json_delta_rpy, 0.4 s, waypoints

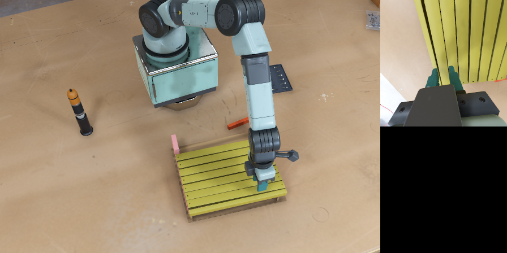R 539 86 102, 1 3 -100, -99 10 0, 28. Camera 1105 -281 1219, -60 17 -78, 33 94 -5

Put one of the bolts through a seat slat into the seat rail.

{"arm": {"position": {"x": -44.1, "y": 90.0, "z": 7.8}, "rotation": {"roll": -0.7, "pitch": -2.8, "yaw": 27.2}, "grip": 0.25}}
